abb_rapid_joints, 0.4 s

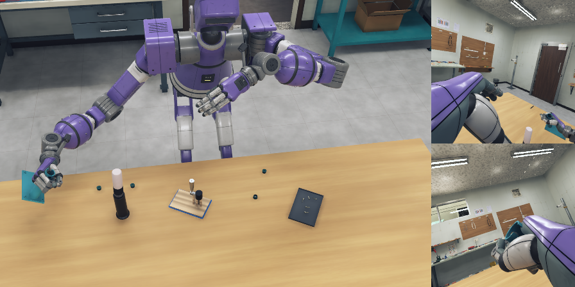R joints 33 40 37 75 111 -40 -24, 543 -557 196, 81 49 -32, 58 -62 53, 0, tips 35 65 102, 21 41 64, 5 40 65, -10 38 59. L joints 123 43 -66 122 78 -41 76, 444 -75 440, -11 -79 -61, -86 38 -34, 96, tips 15 12 123, 21 -106 124, 4 -106 125, -13 -107 122. Torso joints 379. Base. Camera 1502 -246 1362, -68 13 -72, 17 99 3
T_ROB_R: MoveAbsJ [32.7,40.1,36.8,75.2,110.9,-40.0,-23.6], vmax, fine, tool0;
T_ROB_R: g_MoveTo 0.0;
T_ROB_R: Set_thumb [34.5,64.7,102.1];
T_ROB_R: Set_index [20.6,41.0,64.4];
T_ROB_R: Set_middle [5.4,39.7,64.7];
T_ROB_R: Set_ring [-9.8,37.5,58.6];
T_ROB_L: MoveAbsJ [123.1,43.3,-66.3,122.4,77.9,-41.2,76.1], vmax, fine, tool0;
T_ROB_L: g_MoveTo 96.0;
T_ROB_L: Set_thumb [15.1,12.0,123.1];
T_ROB_L: Set_index [21.1,-105.7,124.2];
T_ROB_L: Set_middle [4.0,-106.2,125.3];
T_ROB_L: Set_ring [-12.5,-106.9,121.5];
Set_torso [379.2];
Set_base [0.0,0.0,0.0];

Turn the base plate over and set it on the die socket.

T_ROB_R: MoveAbsJ [28.5,42.5,37.9,86.1,104.8,-42.1,-35.8], vmax, fine, tool0;
T_ROB_R: Set_thumb [34.1,64.8,102.2];
T_ROB_R: Set_index [20.8,47.9,58.6];
T_ROB_R: Set_middle [6.1,47.6,58.6];
T_ROB_R: Set_ring [-10.7,41.7,54.5];
T_ROB_L: MoveAbsJ [121.4,38.9,-66.4,121.3,72.3,-39.2,79.8], vmax, fine, tool0;
Set_base [0.1,-0.2,0.0];
